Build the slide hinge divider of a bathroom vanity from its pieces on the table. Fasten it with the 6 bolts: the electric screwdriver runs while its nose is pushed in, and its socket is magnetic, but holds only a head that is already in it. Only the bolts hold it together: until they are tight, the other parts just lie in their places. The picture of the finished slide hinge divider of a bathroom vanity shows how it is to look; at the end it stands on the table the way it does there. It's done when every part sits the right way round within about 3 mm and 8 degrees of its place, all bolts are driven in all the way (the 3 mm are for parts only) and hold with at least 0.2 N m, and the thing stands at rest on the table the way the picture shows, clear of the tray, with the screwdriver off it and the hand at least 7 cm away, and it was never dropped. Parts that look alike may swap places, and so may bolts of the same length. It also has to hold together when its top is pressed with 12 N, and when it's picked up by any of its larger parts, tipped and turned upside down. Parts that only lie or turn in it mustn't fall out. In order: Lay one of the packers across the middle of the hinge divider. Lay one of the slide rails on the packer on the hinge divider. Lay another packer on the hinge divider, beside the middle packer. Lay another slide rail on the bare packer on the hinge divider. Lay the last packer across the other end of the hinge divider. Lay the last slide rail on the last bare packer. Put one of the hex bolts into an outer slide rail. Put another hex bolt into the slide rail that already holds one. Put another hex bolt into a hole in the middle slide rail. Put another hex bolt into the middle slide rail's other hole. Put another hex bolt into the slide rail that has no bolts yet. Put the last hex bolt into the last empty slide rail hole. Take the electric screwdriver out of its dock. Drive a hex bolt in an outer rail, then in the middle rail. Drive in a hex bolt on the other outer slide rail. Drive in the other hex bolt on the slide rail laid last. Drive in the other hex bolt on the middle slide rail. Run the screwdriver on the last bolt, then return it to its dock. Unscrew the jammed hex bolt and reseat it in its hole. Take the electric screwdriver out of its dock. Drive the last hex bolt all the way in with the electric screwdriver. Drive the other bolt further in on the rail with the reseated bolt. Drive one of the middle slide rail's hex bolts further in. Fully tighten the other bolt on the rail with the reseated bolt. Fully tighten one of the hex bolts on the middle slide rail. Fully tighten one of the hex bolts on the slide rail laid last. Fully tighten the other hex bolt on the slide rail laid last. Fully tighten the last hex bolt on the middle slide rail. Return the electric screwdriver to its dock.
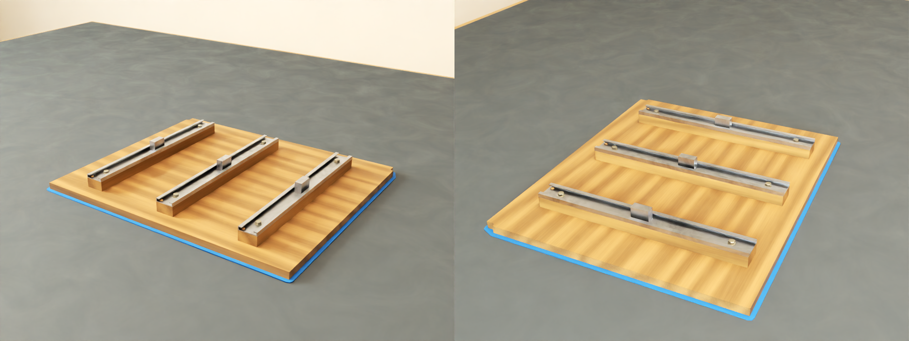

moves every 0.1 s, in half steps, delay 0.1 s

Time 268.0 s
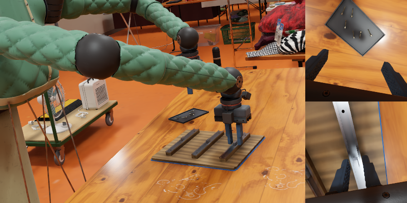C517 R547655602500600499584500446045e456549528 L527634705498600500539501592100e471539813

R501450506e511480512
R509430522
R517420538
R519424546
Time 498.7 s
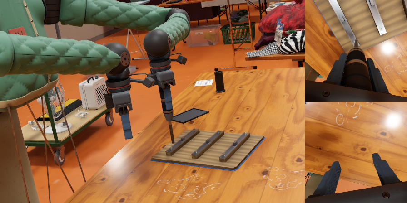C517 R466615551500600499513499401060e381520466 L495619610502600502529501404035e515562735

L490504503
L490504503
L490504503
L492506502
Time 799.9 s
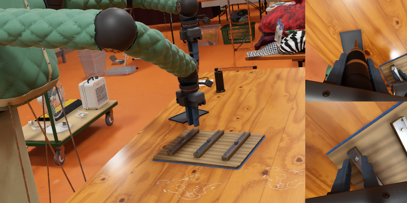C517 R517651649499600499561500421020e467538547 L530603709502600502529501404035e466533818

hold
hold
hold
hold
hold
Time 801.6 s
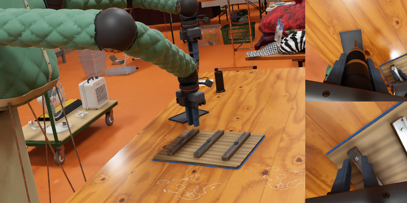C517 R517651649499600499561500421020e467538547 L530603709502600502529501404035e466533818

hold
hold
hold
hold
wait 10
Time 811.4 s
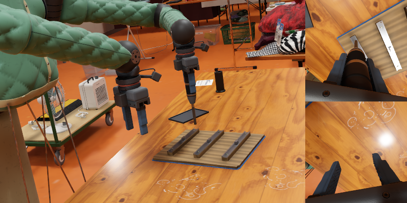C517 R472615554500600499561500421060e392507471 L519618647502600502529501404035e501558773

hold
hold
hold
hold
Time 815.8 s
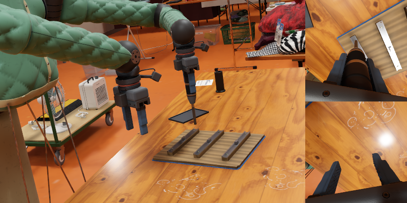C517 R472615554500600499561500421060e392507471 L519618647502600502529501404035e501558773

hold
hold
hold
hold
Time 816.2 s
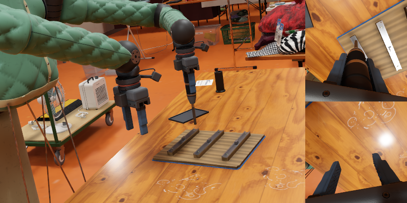C517 R472615554500600499561500421060e392507471 L519618647502600502529501404035e501558773

hold
L496498500
L493502499
L491504500
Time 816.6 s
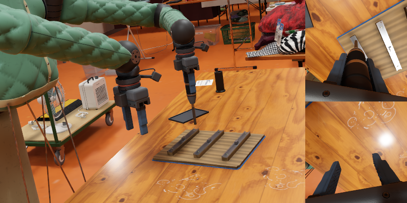C517 R472615554500600499561500421060e392507471 L518619647502600502529501404035e501558773

L491504500
L491504500
L493504499
L495502498
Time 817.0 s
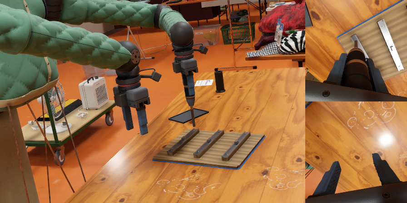C517 R472615554500600499561500421060e392507471 L517621647502600502529501404035e501559773

L496502500
L496502502
L498500501
L499498498
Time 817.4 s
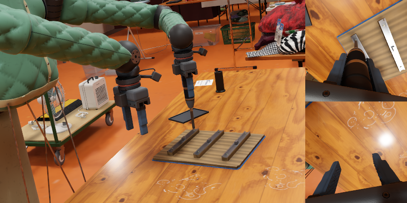C517 R472615554500600499561500421060e392507471 L516622647502600502529501404035e501560773

L499498498
L498500501
L498502501
L498504501
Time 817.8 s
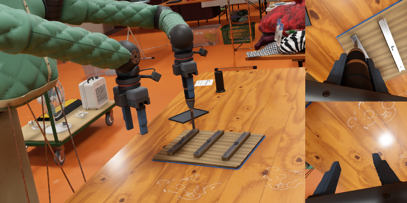C517 R472615554500600499561500421060e392507471 L517622647502600502529501404035e501560773

L498504501
L497504499
L497506499
L497506499500500500500
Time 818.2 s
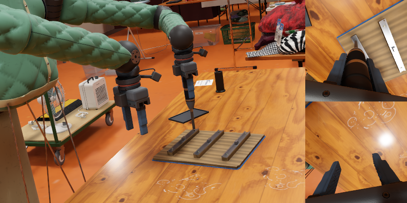C517 R472615554500600499561500421060e392507471 L517623647502600502529501404035e501560773

hold
hold
hold
hold
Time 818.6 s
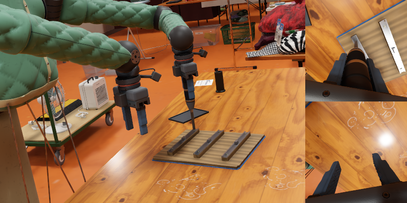C517 R472615554500600499561500421060e392507471 L517623647502600502530502405035e501561773

hold
hold
L497504499
hold
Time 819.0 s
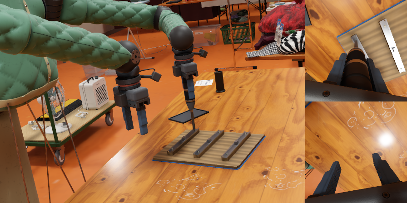C517 R472615554500600499561500421060e392507471 L517623647501600502530502405035e501561773

L498504501
L496502502
hold
hold
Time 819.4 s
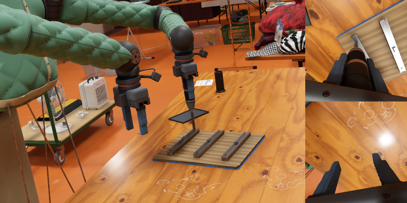C517 R472615554500600499561500421060e392507471 L517623647502600502529502404035e501561773

hold
hold
L498502501500496500500
L498502501500486500500e503502492
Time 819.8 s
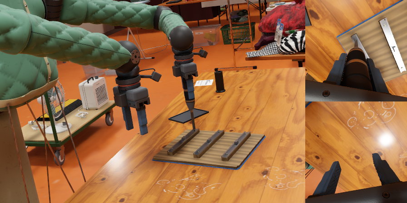C517 R472615554500600499561500421060e392507471 L516623647502600502529502404035e501561773

L498504501500476500500
L498504501499468498500
L498504501500464500500
L498502501500462500500
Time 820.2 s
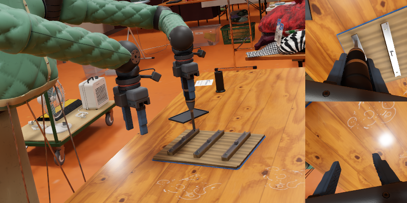C517 R472615554500600499561500421060e392507471 L517624647501600502543501410035e501561773

L498504501500462500500
L498502501500462500500
L496504502501462497500e501508493
L496504502500462500500
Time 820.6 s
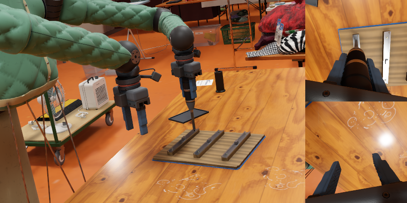C517 R472615554500600499561500421060e392507471 L517624647501600503567502425035e500563773

L498502501500462500500
L498502501500462500500
L498502501500468500500
L496504502500484500500
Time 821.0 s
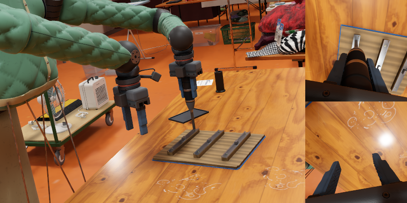C517 R472615554500600499561500421060e392507471 L517624647500600503586501449035e499564773

hold
hold
hold
L498502501
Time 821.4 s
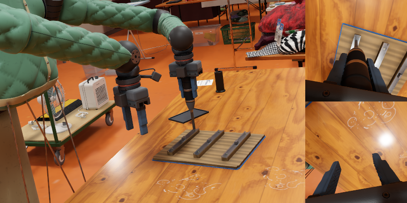C517 R472615554500600499561500421060e392507471 L517624647501600502588501452035e499565773

hold
L498496501
L498486501
L499478503
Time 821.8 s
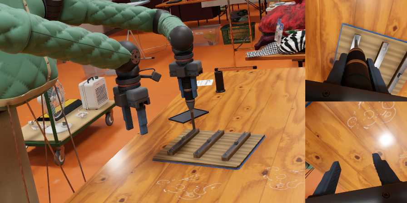C517 R472615554500600499561500421060e392507471 L517623647500600503588501452035e499564773

L499474503
L500476504
L500482504
L501486506
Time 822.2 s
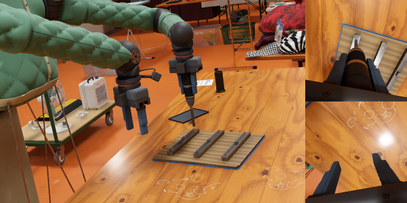C517 R472615554500600499561500421060e392507471 L518620647500600503588501452035e499563773

L502490508
hold
L499496503
hold
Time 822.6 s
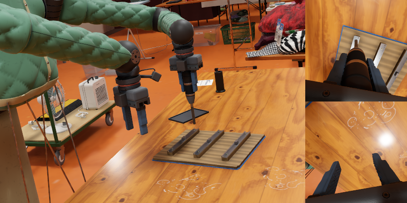C517 R472615554500600499561500421060e392507471 L518619649500600503588501452035e499562775

hold
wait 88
R500498504500500500476 L497490499
R510504524500498500500 L497470499e511488490
R521510545500496500500 L500450504500504500500
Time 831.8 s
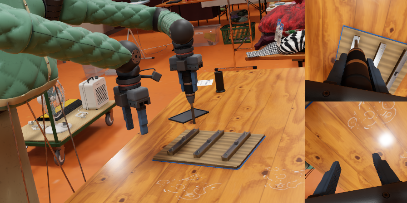C517 R473615555500600499561500421060e392507471 L518618649500600503588501452035e499562775

R531516565500492500500e580510538 L505438527500516500500
R535520578500490500500 L509438554500526500500
R537520586500490500500 L515454578500532500500e472460559
R540518592499490498500 L517470595500534500500
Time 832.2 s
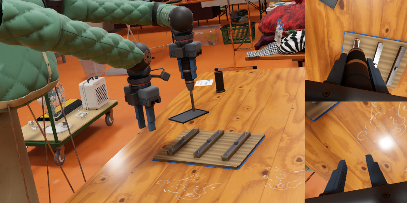C517 R480619570499600499566500424036e407508478 L520606656501600503581501441035e498556780

R539522590501490497500 L518484601500534500500
R539526590502490499500e590530566 L516490602500536500500
R541524589502490499500 L516488597502536499500e449464567
R541522589500490500500 L515488596502534499500
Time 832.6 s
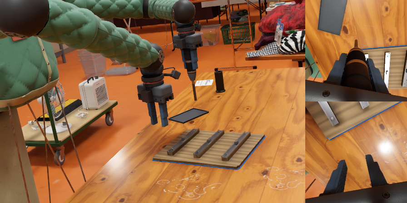C517 R489624589499600499571500430036e426512491 L524604678501600502562501422035e487548797

R540524587499490498500 L515488596500534500500
R538526588501488497500 L513492592500534500500
R539524590502488499500 L513490583502530499500
R538522588502490499500e567532583 L509490570502524499500
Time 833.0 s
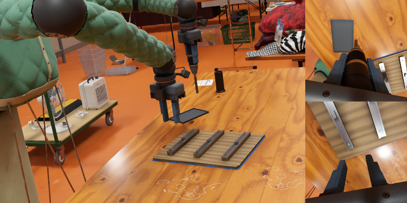C517 R500631611499600499577500436036e446519510 L528603700502600502538501408035e471537814

R536522589501490497500 L507492553500518500500
R536520585501490497500 L505492536500512500500
R536524585500490500500 L500494518
R541522585500490500500
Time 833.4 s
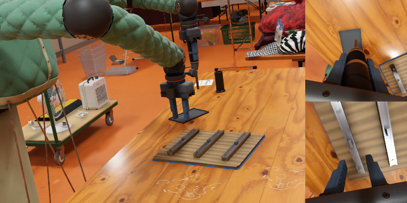C517 R507636628500600499581500442036e455523523 L529602709502600502529501404035e466534818

R538526584501490497500
R532530576501490497500e538538584
R524536555
R516538537502496499500
